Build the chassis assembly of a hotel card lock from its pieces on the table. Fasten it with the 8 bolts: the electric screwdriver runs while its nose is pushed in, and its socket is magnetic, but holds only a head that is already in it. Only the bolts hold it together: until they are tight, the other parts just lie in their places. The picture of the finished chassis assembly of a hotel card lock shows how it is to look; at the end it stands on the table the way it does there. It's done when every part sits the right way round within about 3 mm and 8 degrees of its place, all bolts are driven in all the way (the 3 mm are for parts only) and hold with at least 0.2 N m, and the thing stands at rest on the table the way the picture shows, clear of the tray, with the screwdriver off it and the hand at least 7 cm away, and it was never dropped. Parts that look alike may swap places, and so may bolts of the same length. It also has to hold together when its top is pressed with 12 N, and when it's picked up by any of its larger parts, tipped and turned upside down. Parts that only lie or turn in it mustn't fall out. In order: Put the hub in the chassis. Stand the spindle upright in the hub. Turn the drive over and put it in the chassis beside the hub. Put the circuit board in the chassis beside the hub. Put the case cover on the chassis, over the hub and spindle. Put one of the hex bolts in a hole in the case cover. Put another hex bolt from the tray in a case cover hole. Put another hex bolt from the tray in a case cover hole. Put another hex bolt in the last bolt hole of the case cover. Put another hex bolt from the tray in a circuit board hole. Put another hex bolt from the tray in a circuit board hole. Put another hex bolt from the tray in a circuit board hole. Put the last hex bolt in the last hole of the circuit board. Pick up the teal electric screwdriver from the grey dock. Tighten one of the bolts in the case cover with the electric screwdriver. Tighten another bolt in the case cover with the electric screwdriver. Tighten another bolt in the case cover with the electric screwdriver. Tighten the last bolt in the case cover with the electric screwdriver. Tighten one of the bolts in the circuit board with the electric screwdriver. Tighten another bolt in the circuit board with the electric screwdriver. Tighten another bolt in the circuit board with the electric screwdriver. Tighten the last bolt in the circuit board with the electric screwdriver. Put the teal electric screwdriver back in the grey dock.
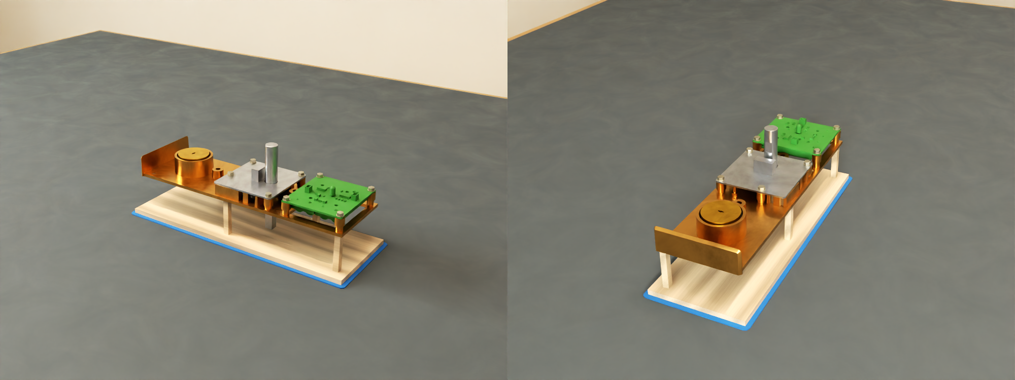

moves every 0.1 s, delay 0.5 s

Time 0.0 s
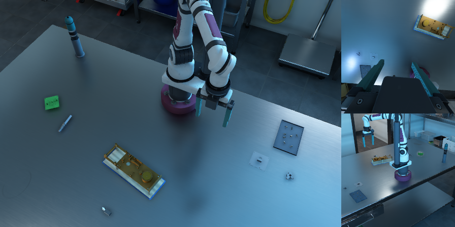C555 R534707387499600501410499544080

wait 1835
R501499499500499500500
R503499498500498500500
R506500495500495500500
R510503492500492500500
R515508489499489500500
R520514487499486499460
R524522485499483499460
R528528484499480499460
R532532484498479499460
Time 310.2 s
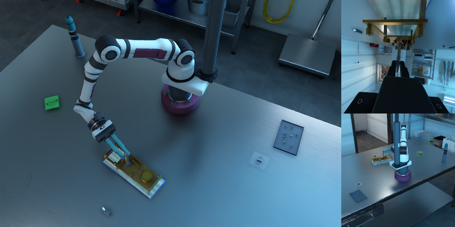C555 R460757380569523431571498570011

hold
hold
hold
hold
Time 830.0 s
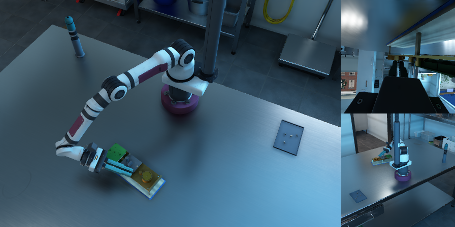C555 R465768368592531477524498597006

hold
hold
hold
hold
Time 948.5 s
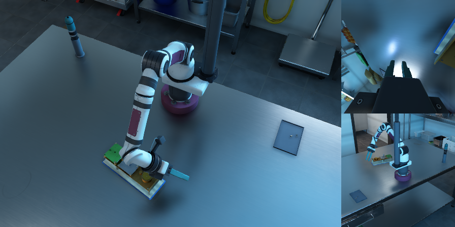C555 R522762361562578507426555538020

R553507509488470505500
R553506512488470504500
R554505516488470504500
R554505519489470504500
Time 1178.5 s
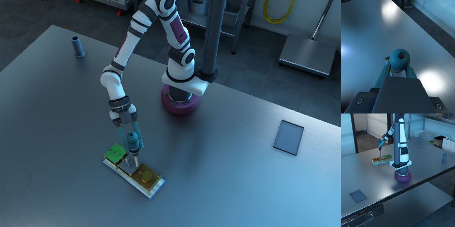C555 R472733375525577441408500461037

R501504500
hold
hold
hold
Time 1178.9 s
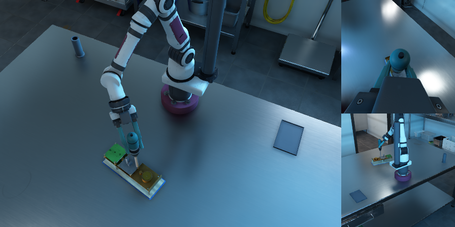C555 R472734375525577441408499461037

R500503500
hold
hold
hold
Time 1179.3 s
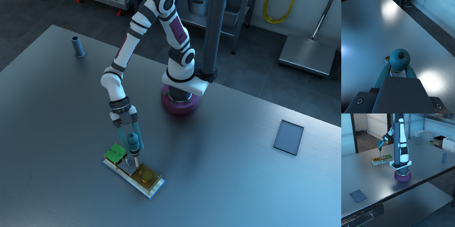C555 R473734375525577441408499461037

hold
hold
hold
hold
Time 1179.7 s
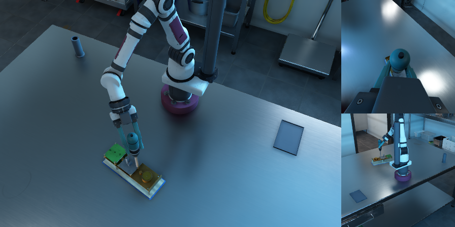C555 R472734375525577441408499461037

R500503500
hold
hold
R501503499
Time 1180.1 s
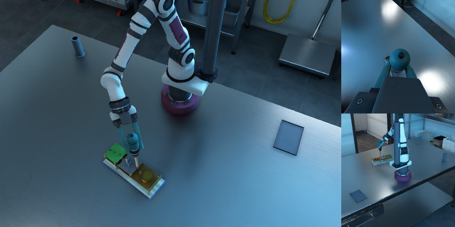C555 R472734375525577441408499461037

hold
hold
R500503500
hold
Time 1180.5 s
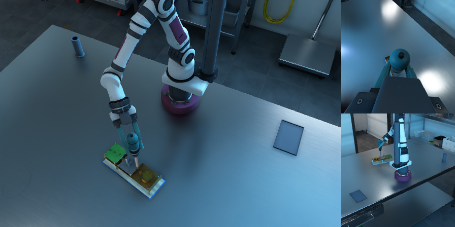C555 R472734375525577441408500461037

hold
hold
hold
R500503500
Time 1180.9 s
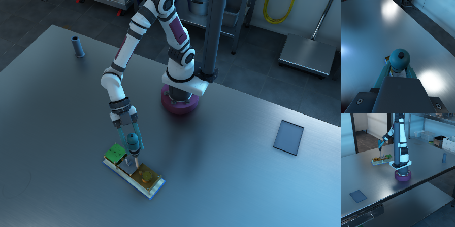C555 R472735375525577441408499461037

hold
hold
R501503500
hold
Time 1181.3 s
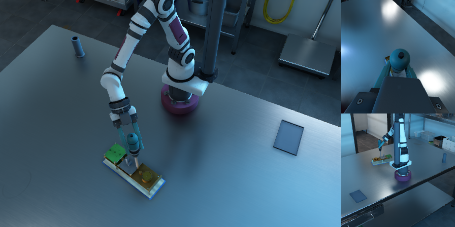C555 R472735375525577441408500461037

hold
hold
hold
hold
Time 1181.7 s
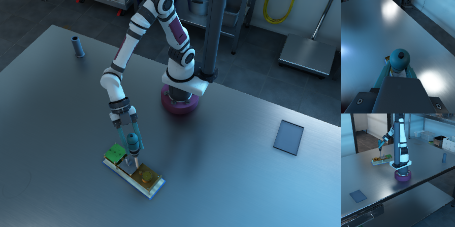C555 R472735375525577441408500461037

hold
hold
hold
hold
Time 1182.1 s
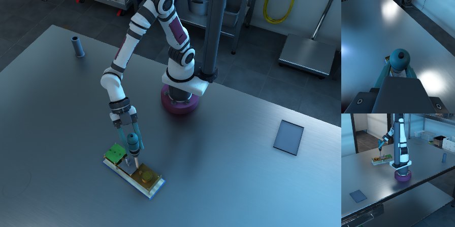C555 R472735375525577441408499460037

hold
hold
hold
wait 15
R500501500
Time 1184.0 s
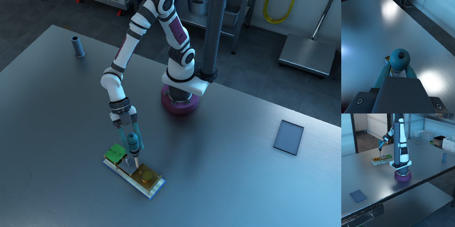C555 R472735375525577441408499461037

R500499500
R500497500
R500494500
R500490500
R499481500
R496476500
R492474501
R487476501
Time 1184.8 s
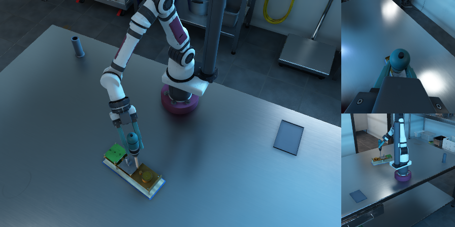C555 R472734375525577441408499461037

R482482501500500500500
R478488501
R477495500
R477502500
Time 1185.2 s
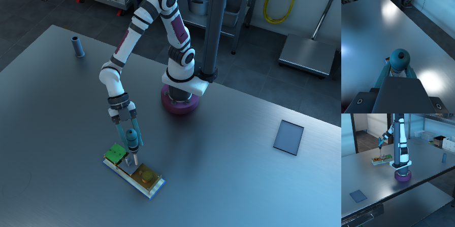C555 R471726375525577441408499461037

R480509501
R485514501
R491516500
R495515500500500500500
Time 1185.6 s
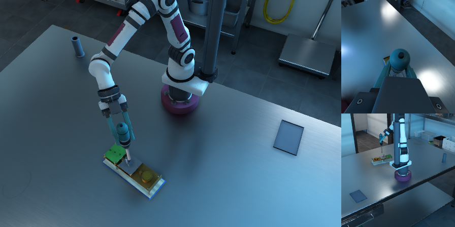C555 R462720376525577441408500461037

R498512501
R500508501
hold
hold
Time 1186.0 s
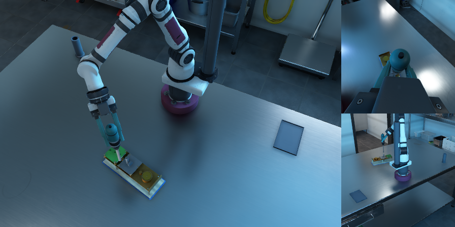C555 R456725375525577441408500461037

R500499500
hold
hold
hold
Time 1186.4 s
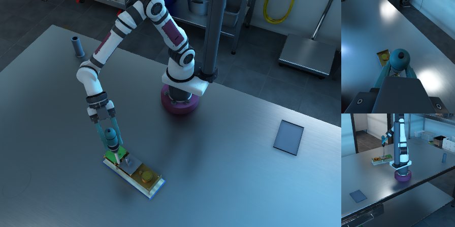C555 R456729376525577441408500461037

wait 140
R500500500
R499502500
R499504501
R499507501
R500507500
R500505500
R500503500
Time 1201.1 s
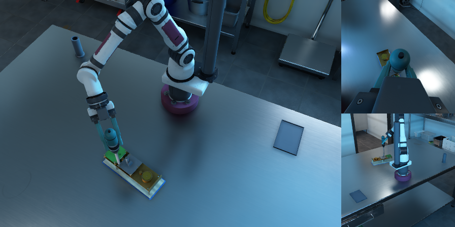C555 R456729376525577441408500460037

R499502500
R500503500
R500504500
R500504500
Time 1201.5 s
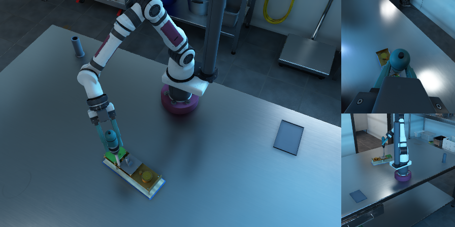C555 R455732376525577441408500461037

R500505500
R501505500
R501504500
R501504500
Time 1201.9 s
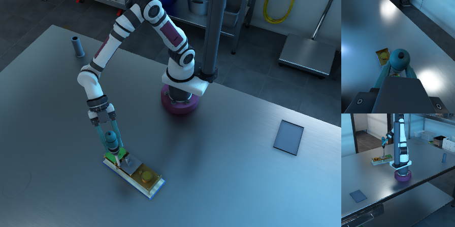C555 R455733376525577441408500461037

hold
hold
hold
hold
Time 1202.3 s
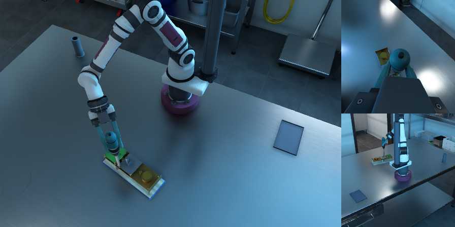C555 R455734376525577441408500461037

hold
R500504500
R500503500
hold
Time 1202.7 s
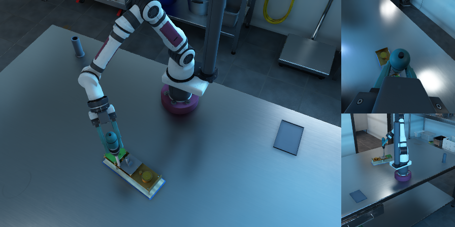C555 R455734376525577441408500461037

hold
hold
hold
hold
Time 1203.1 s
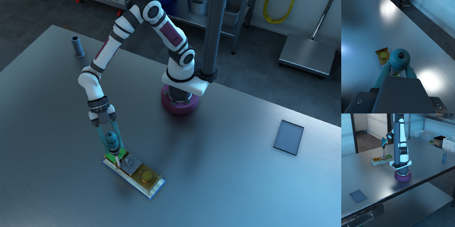C555 R455734376525577441408500461037

R500503500
hold
hold
R501503501
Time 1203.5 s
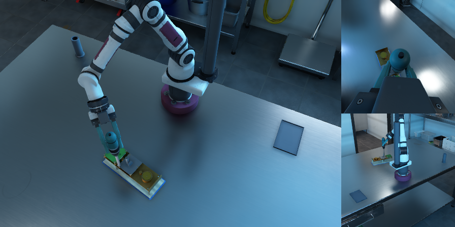C555 R455734376525577441408500461037

hold
R500503500
hold
hold
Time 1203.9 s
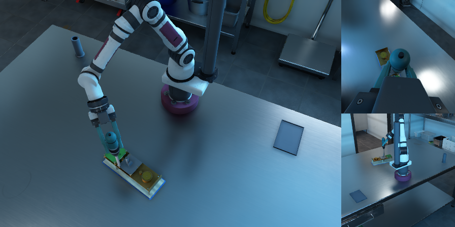C555 R455735376525577441408500461037

R500503500
hold
hold
hold
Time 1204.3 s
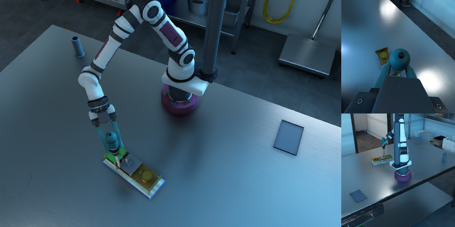C555 R455735376525577441408500460037

hold
R501503500
hold
hold
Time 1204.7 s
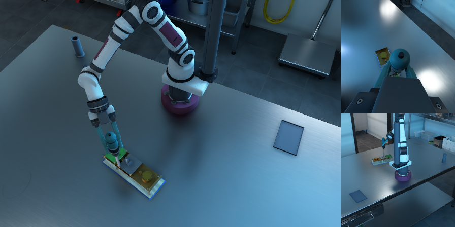C555 R455735376525577441408500461037

R500503499
hold
hold
hold
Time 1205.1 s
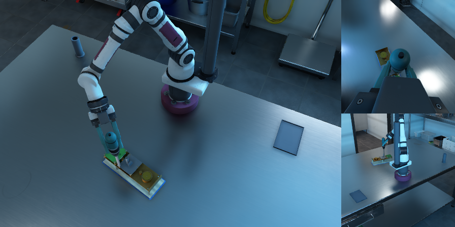C555 R455735376526577441409500459037

hold
hold
hold
hold
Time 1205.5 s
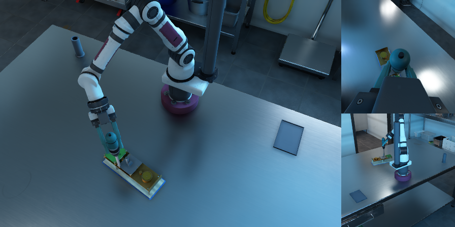C555 R455735376525577441408500460037

hold
hold
hold
hold
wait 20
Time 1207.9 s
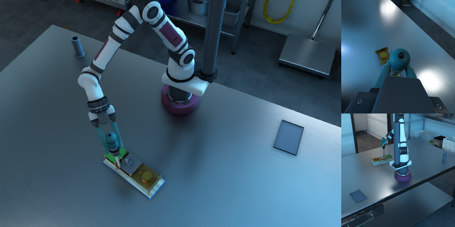C555 R455735376525577441408500461037

hold
hold
hold
hold
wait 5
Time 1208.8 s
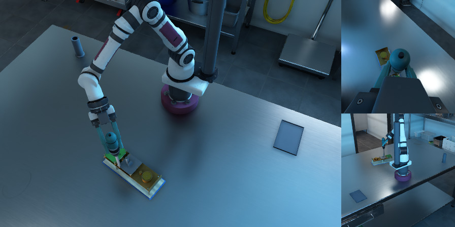C555 R455735376525577441408500461037

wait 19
R501501500
R501499500
R500497500
R500495500
R500493500
R497489502
R491488506
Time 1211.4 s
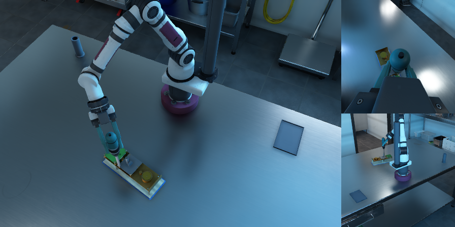C555 R455734376525577441408500461037

R488489508
R491492507
R495495503
hold
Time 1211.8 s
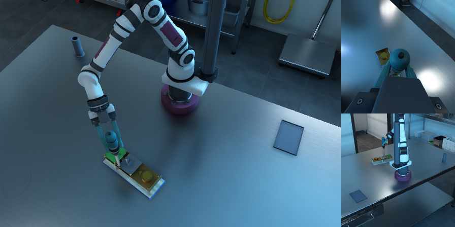C555 R455732376525577441408500461037

hold
hold
hold
hold
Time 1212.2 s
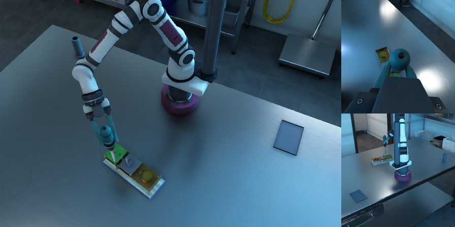C555 R451729378525577441408500460037

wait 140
R500500500
R500502500
R499505500
R499507501
R499506501
R499504500
R500503500
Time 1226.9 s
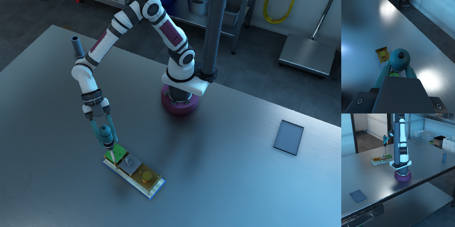C555 R451729378525577441408500461036

hold
R501502501
R500502500
R500503500
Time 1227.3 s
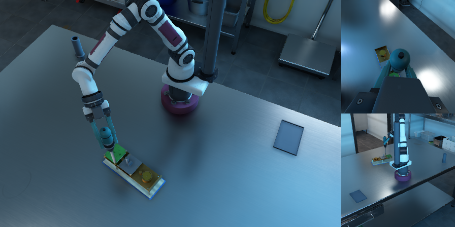C555 R451732378525577441408500461037

R500504500
hold
R501504500
hold
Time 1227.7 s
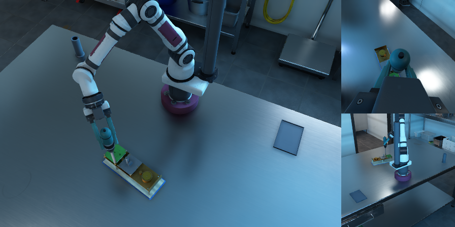C555 R451733379525577441408500461037

R500503500
R500503500
hold
hold
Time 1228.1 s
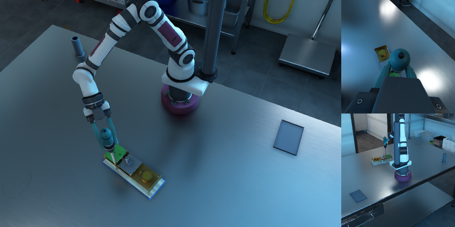C555 R451734379525577441408499461036

hold
hold
R500504500
hold
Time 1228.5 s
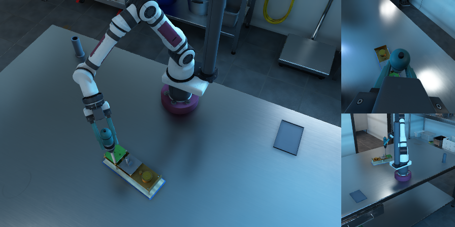C555 R451734379525577441408500461036

hold
hold
hold
hold
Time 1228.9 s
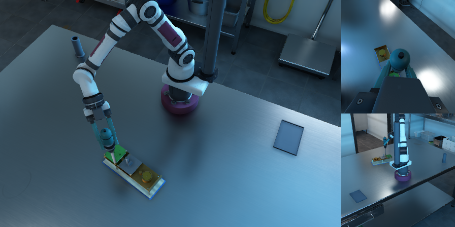C555 R451734379525577441408500460036

hold
hold
hold
R500503499
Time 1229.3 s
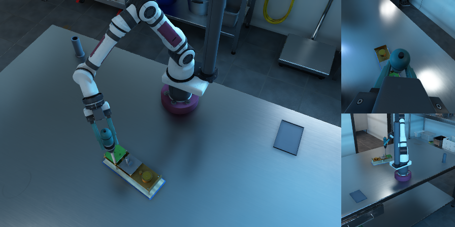C555 R451734379525577441408500461036

hold
R500503500
R500503500
hold
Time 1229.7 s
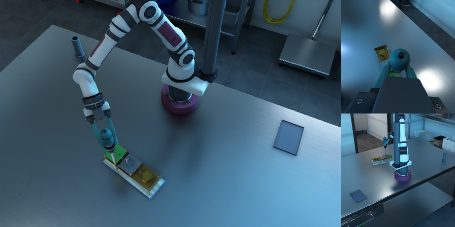C555 R451734379525577441408500461036

hold
hold
R501503500
hold
